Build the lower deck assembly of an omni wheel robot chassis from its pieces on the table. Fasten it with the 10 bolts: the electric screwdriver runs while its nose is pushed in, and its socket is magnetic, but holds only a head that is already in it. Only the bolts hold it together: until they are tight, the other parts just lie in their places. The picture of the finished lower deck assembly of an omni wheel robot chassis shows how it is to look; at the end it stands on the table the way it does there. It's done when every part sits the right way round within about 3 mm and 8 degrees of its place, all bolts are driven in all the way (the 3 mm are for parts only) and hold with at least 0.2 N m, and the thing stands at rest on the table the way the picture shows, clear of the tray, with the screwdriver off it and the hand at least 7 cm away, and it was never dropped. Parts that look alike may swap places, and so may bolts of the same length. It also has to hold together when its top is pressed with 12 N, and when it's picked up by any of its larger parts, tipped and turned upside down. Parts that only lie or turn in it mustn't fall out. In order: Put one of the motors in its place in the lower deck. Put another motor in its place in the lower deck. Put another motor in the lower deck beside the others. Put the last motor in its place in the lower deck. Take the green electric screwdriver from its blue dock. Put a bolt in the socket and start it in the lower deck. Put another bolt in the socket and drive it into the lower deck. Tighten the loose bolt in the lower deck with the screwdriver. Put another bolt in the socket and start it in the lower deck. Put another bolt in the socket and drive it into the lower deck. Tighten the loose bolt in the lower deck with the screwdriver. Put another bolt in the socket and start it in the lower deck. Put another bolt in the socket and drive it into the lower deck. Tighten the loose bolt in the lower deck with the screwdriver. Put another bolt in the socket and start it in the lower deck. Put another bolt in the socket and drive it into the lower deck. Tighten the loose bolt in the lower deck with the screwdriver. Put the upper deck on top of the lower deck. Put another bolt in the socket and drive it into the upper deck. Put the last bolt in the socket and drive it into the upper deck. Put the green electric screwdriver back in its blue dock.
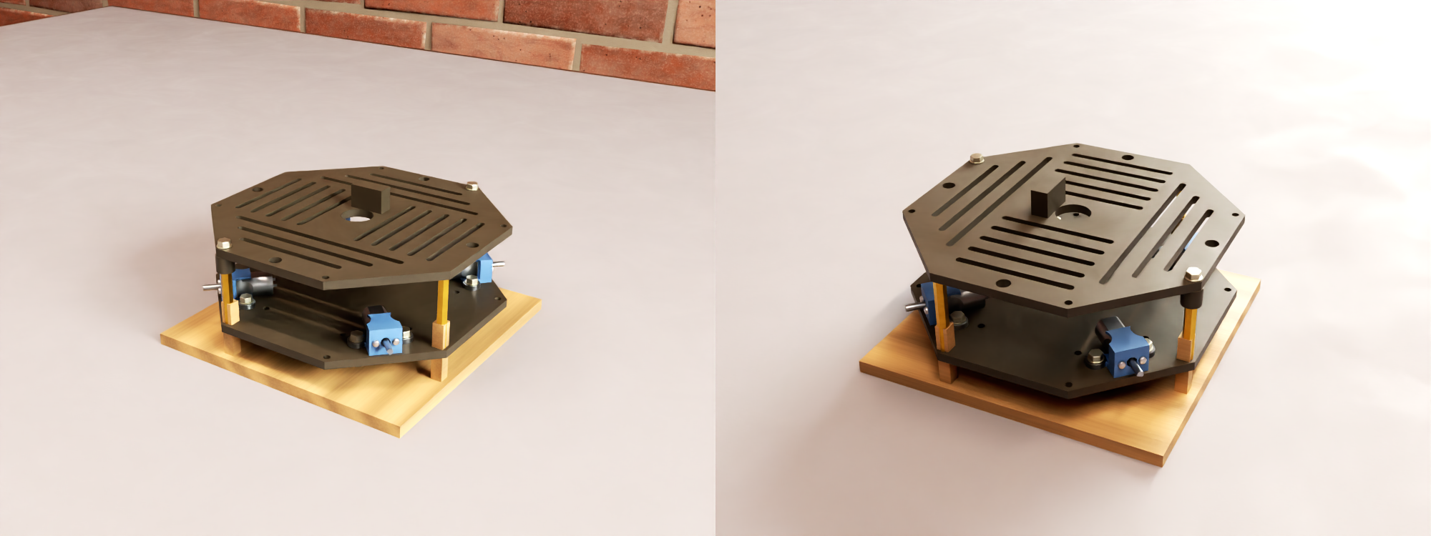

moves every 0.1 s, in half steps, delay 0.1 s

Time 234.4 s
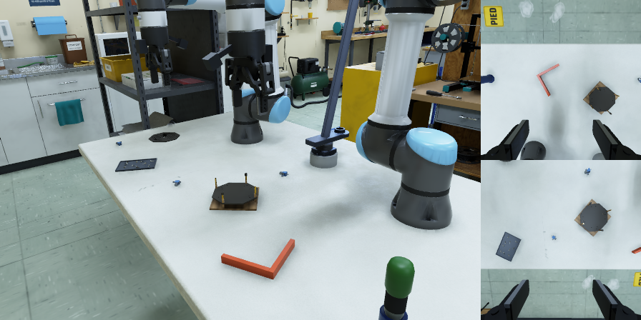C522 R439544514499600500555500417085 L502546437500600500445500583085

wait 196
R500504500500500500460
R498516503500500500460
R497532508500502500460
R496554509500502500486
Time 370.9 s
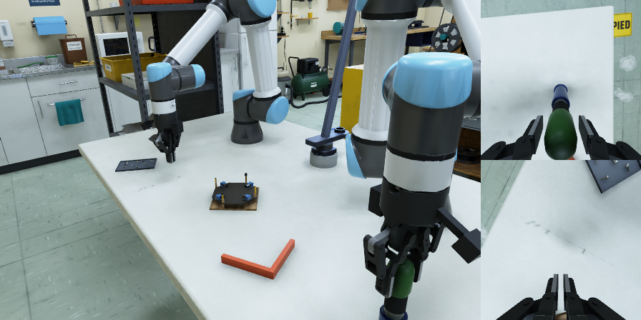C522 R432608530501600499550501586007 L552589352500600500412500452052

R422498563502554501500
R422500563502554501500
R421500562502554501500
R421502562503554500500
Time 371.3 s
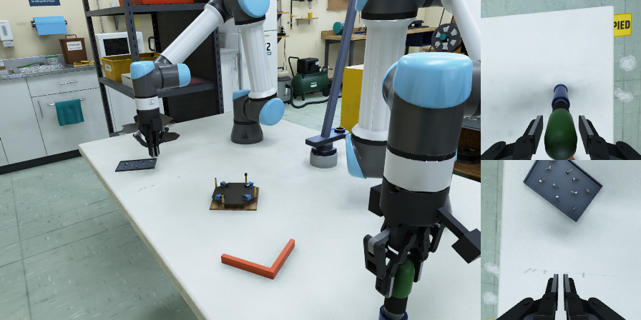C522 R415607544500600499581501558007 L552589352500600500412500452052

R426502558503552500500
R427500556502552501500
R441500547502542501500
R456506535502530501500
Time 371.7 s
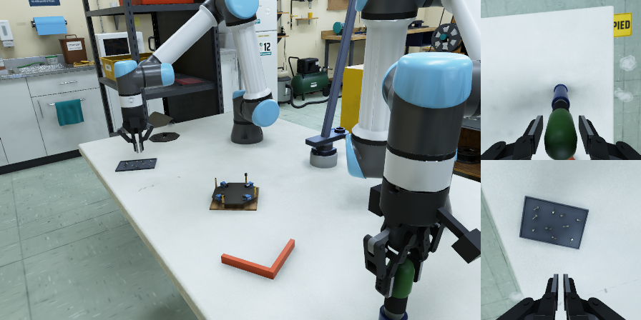C522 R398607557500600499598500522007 L552589352500600500412500452052

R474514521502516501500
R490522508502506501500
R499518502
L500500500500500500460
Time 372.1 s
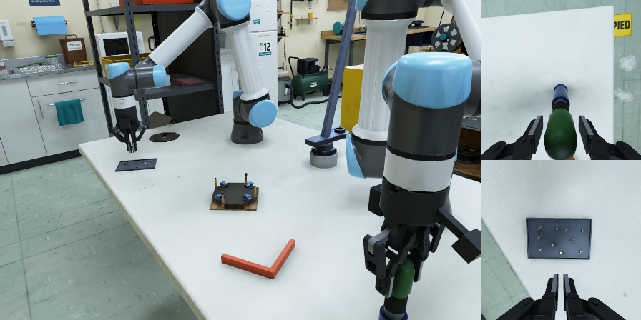C522 R394611561500600500599500511007 L552589352500600500412500452052

L500500500500500500460
R500500500 L500500500500500500460
L500502500500500500490
L500500500500500500490
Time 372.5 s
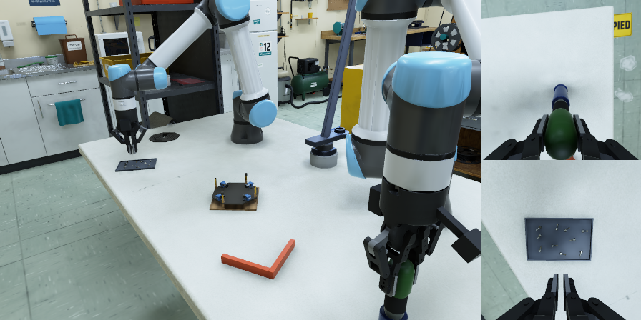C522 R394611561499600500599501511007 L552589352500600500412500452036

L500500500500500500490
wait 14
L500498500
L500488500
L500470500
L501446498
L501426498
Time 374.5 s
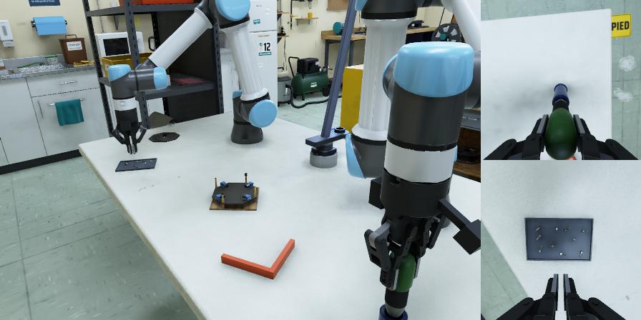C522 R394611561499600500599501511007 L552583352500600500412500452036

L500412500
L499408502
L500412500
L500424500
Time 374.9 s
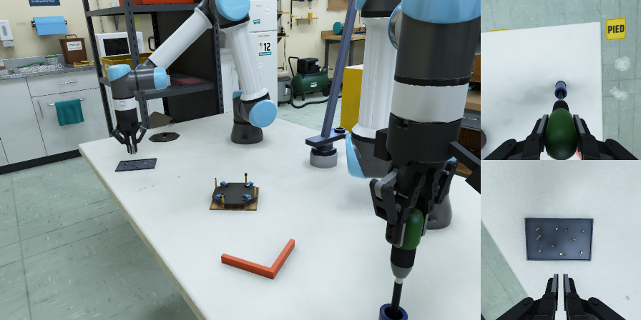C522 R394611561499600500599501511007 L552564353500600500412500452036

L500444500
L500466500
L501484498
hold
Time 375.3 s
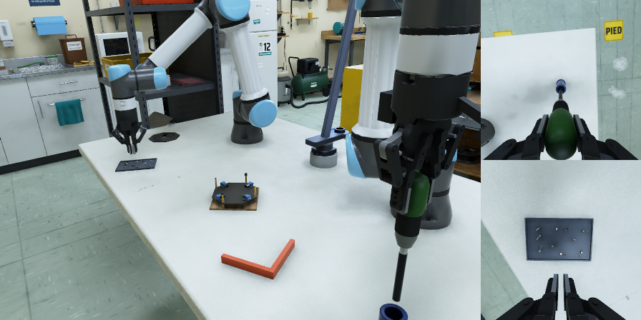C522 R394611561499600500599501511007 L552555353500600500412500452036

hold
hold
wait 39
R500502503499508502500 L495496507
R501504506497518500500 L487496518
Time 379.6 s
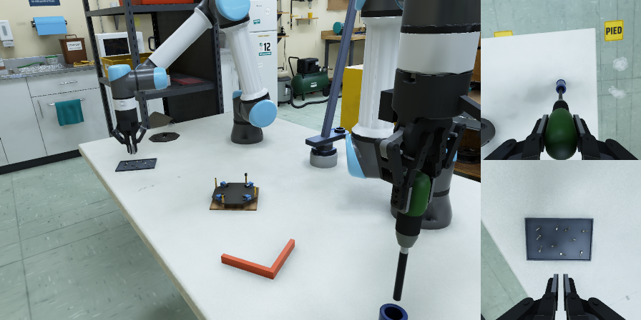C522 R394612561499600500600501509007 L551555353500600500412500452036

R503508509493532500500 L473496535
R504514515490546500500 L460496555
R505516518489554502500 L451494571
R506516519489556502500 L445496579
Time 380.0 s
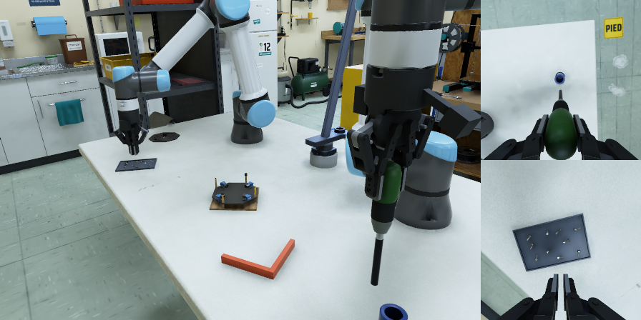C522 R395614564497600494597501477007 L543555364500600500412500452036

R506516519488556504500 L442498584
R505516521491556506500 L442500584
R506516519491556506500 L443500582
R505516518490556508500 L443504585
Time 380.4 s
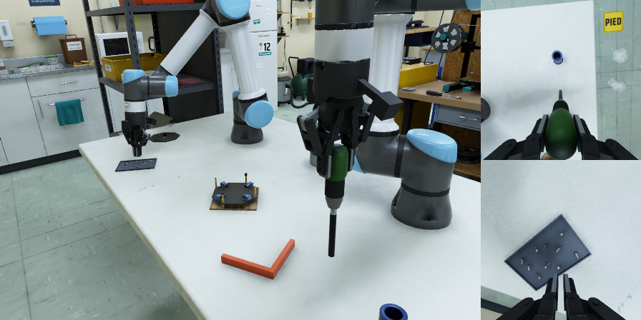C522 R396618568489599488578501438007 L531555383500600500412500452036

R503518519492556509500 L443504585
R505518521494556508500 L442502584
R505514518494550508500 L442504584
R502510514497538508500 L443504582
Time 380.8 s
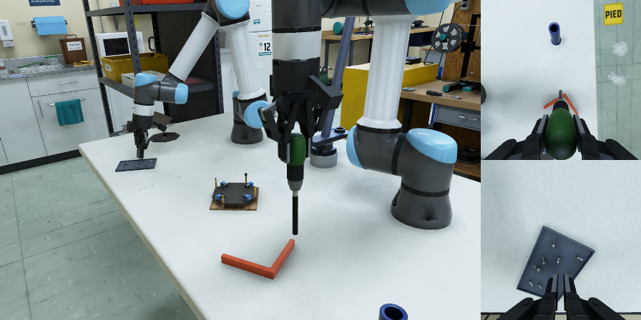C522 R397621573478597489546500411007 L518556401501600500412500452036

R503508509499524504500 L442504584
L443504585
L443504585
R500500500500500500500 L445502583
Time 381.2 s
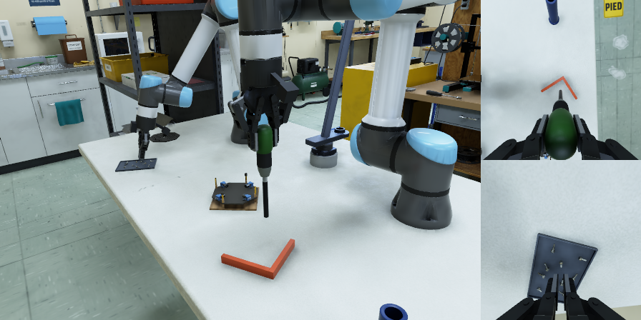C522 R397622574475596491536501407007 L505557420501600499412500452036

L443502585
L443502582
L443506582
L443504582
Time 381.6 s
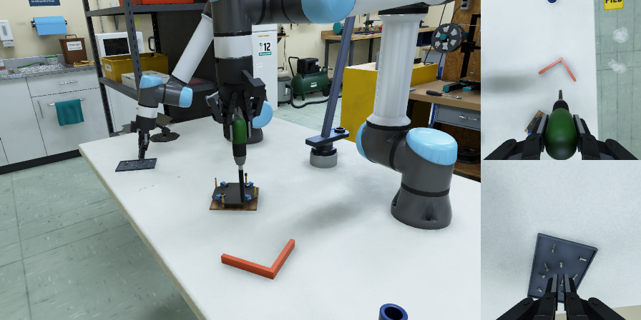C522 R397622574475596491536501407007 L493558439501600500412500452036

L443504582
L443504582
L444506580
L443504582
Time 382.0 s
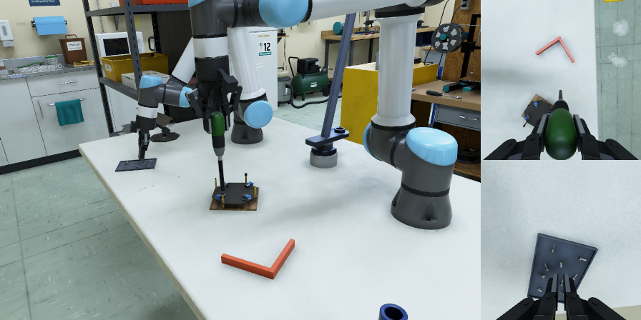C522 R397622574475596491536501407007 L480560457501600499412500452036

L443504582
L443504582
L441506581
L440506583
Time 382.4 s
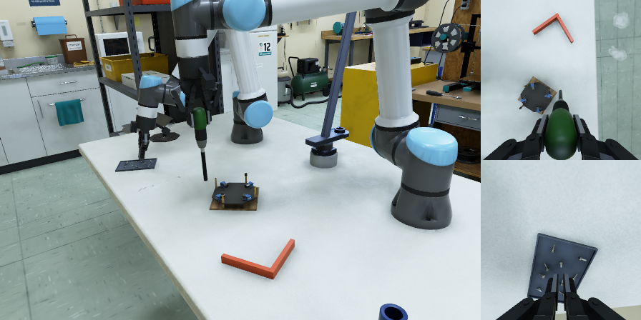C522 R397622574475596491536501407007 L467561476501600499412500452036

L441504581
L440504583
L446506577
L453510567
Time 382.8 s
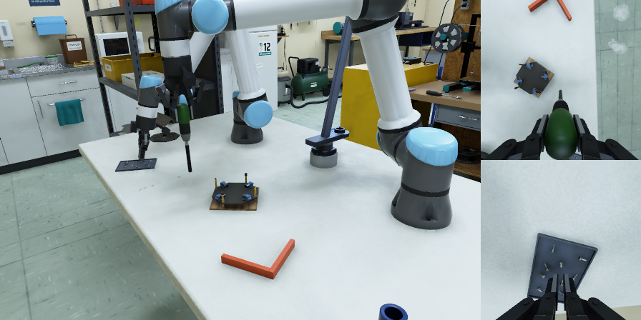C522 R397622574475596491536501407007 L455562494501600499412500452036

L465514551
L478520531
L487518515
hold
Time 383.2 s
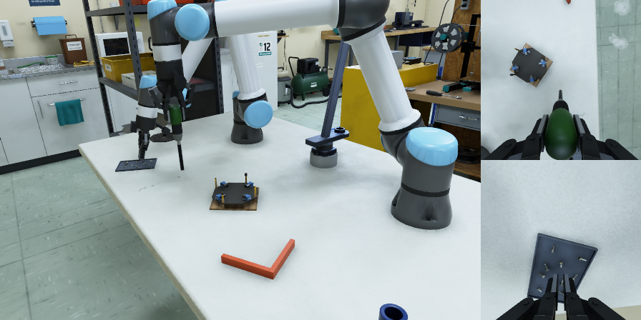C522 R397622574475596491536501407007 L449566502500600500412500452036

L500500500
hold
hold
hold
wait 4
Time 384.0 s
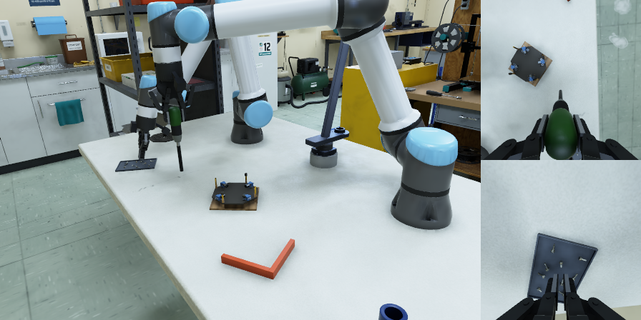C522 R397622574475596491536501407007 L449566502500600500412500452036

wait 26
R500504500500498500500
R500510500
R498512499500496500500
R498510499
R498510499500496500500
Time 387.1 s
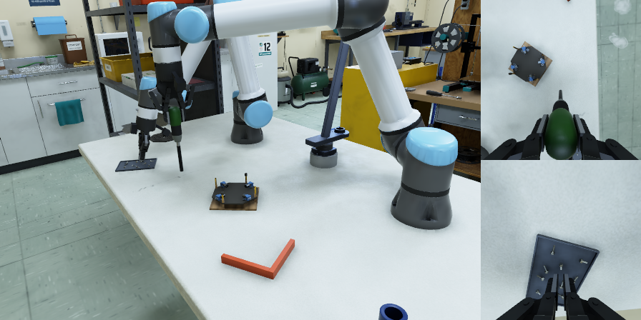C522 R397624574475596491539501408007 L449566502500600500412500452036

R500510500
R500510500500498500500
R500510500500496500500
R500510500
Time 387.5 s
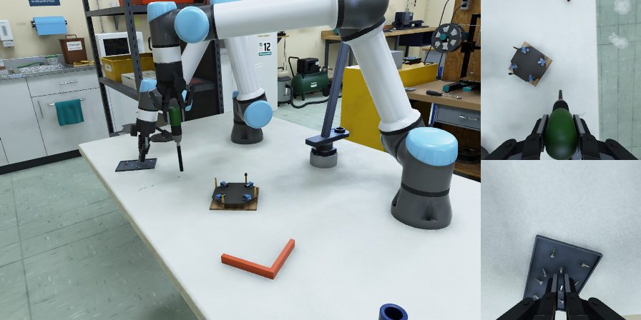C522 R397626574476597490541501409007 L449566502500600500412500452036

R500508500
R500506500
R500506500
R498506499
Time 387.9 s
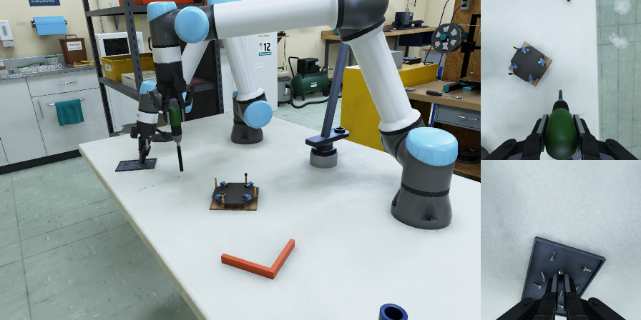C522 R397628574476597490541501409007 L449566502500600500412500452036

R500500500
hold
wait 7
R498502499
hold
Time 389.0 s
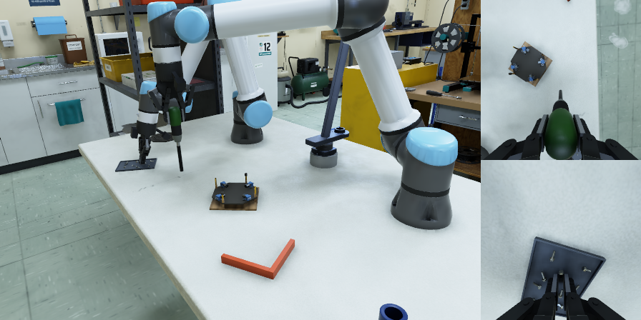C522 R397628574476597490541501409007 L449566502500600500412500452036

hold
hold
R500502500500500500493
hold
hold
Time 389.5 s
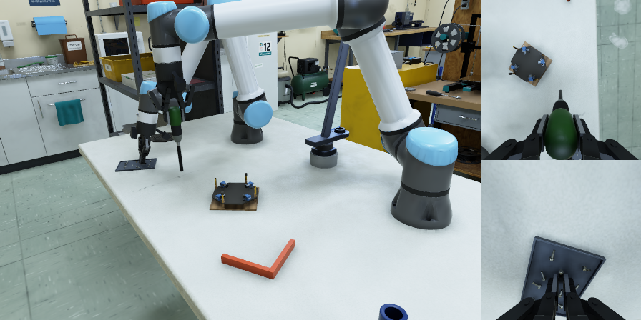C522 R397628574476597490541501409002 L449566502500600500412500452036

hold
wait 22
R500490500
R500474500
R503454492
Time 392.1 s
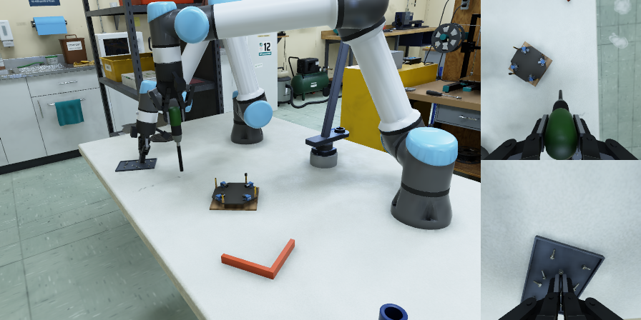C522 R397625574476597490541501409002 L449566502500600500412500452036

R508442481501502498500
R514452466505506489500
R520472450509510477500
R531490431514514463500
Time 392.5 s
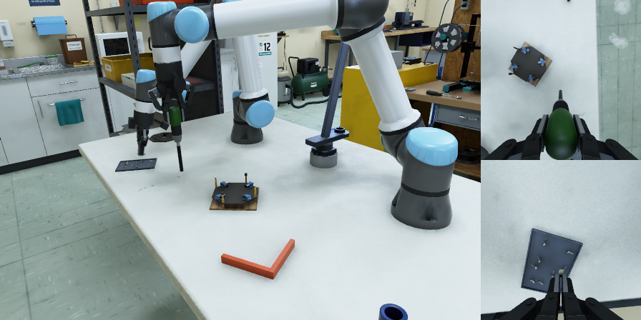C522 R400616566483598494537501407002 L449566502500600500412500452036

R538496417517518451500
R540498411516520445500
R542498408516522443500
R542498408511522442500
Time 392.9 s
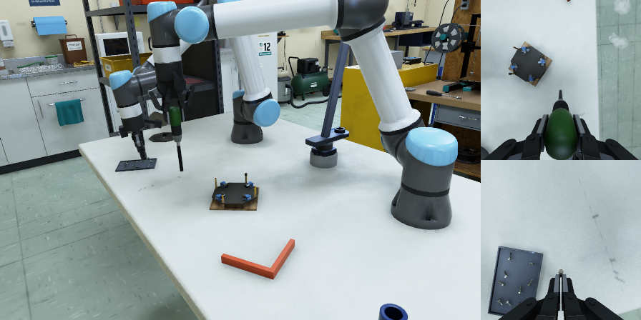C522 R408615547521598506523501403002 L449566502500600500412500452036

R542498405509522441500
R542500405506524439500
R541502406503524439500
R542500405501524440500
